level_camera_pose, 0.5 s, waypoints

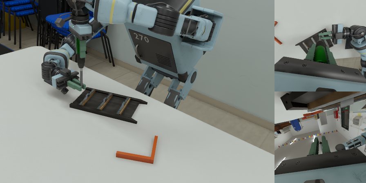R -188 596 1038, 79 0 -61, 61 -1 79, 12. L -186 442 1035, 0 100 0, -52 0 85, 31. Base. Camera 1461, 4 50 87, 100 -8 0
R453649509579500439561499579012 L454610509500600500448500585031 B500500500

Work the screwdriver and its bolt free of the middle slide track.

L454610509500600500448500585000
